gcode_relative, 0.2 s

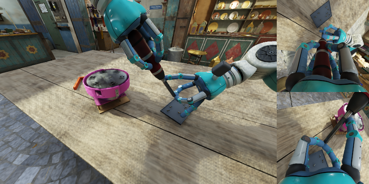R 399 -75 122, -10 84 -54, 98 1 -18, 0, tips 0 -5 110, 75 0 122, 0 6 110, -76 0 122. L 392 8 240, 2 -61 -79, 91 -31 27, 23, tips 0 18 122, 20 0 123, 0 -18 122, -16 0 123. Base. Head 7 37. Camera 163 11 313, 80 10 -60, 13 -99 0

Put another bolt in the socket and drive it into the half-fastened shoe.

T2 G91 G1 X-0.4 Y-0.4 Z-0.3 A-0.3 B4.3 C5.5 S7.7
